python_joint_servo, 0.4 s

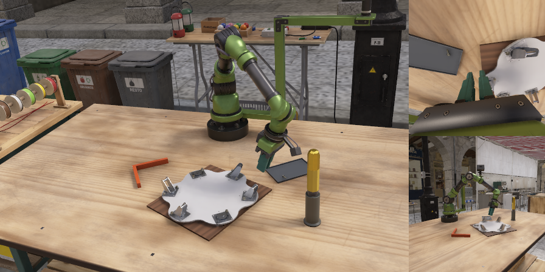R joints -26 40 24 91 -50 86 140, 328 247 71, -10 -32 -94, 96 -29 0, 14. Camera 1436 589 783, -80 -39 -45, -39 92 -10
arm.servo_j([-0.450, 0.692, 0.413, 1.580, -0.878, 1.505, 2.442])
arm.gripper.move(0.014)

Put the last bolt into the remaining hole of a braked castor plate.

arm.servo_j([-0.621, 0.830, 0.378, 1.465, -0.883, 1.653, 2.594])
